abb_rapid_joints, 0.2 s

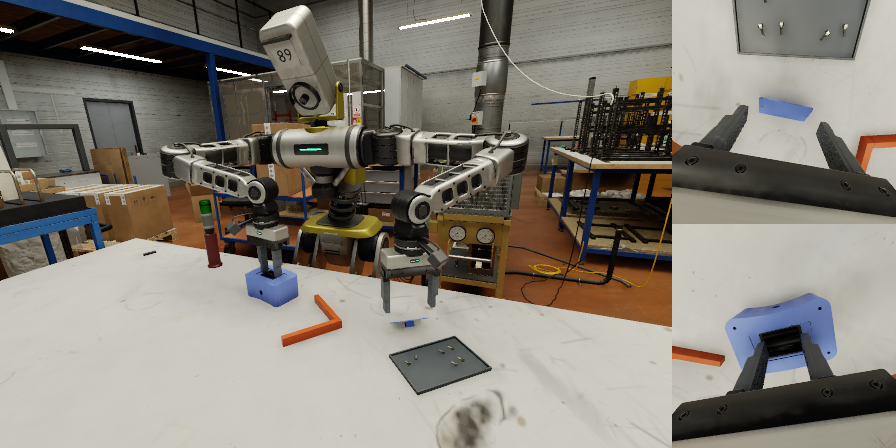R joints 88 16 -104 110 -97 77 -74, 341 -7 72, 0 0 -100, -20 -98 0, 42. L joints 74 80 -93 117 -101 75 73, 346 356 55, -1 0 -100, 57 -82 0, 88. Torso joints 369. Base. Camera 934 491 406, -86 -44 -28, -44 90 -5
T_ROB_R: MoveAbsJ [88.4,16.4,-104.5,109.7,-96.8,76.7,-73.9], vmax, fine, tool0;
T_ROB_R: g_MoveTo 41.6;
T_ROB_L: MoveAbsJ [74.5,80.1,-93.1,116.8,-100.7,75.1,72.8], vmax, fine, tool0;
T_ROB_L: g_MoveTo 87.6;
Set_torso [369.3];
Set_base [0.0,0.0,0.0];

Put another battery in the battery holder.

T_ROB_R: MoveAbsJ [88.1,16.4,-104.7,109.5,-97.2,76.4,-74.0], vmax, fine, tool0;
T_ROB_R: g_MoveTo 31.6;
